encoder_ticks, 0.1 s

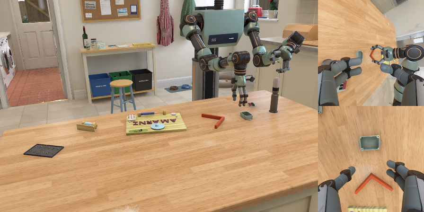R joints 40 -6 69 -5 -110 10, 610 -189 106, 0 0 -100, 99 -14 0, 72, tips 0 -45 145, 12 44 147, -12 44 146. L joints 33 -3 94 48 -97 108, 609 40 266, 28 -77 -57, -18 -63 76, 37, tips 0 28 130, 12 -26 131, -12 -26 131. Torso joints 698. Base. Camera 1844 -1060 617, -89 30 -34, 33 94 -4
2507,1977,2838,1987,800,2165,72,0,-45,145,12,44,147,-12,44,146,2424,2014,3118,2592,946,3281,37,0,28,130,12,-26,131,-12,-26,131,698,0,0,2048

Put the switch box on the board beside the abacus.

2498,1976,2823,1986,823,2166,73,0,-45,145,12,44,147,-12,44,146,2424,2014,3118,2592,946,3281,37,0,28,130,12,-26,131,-12,-27,131,698,0,0,2048
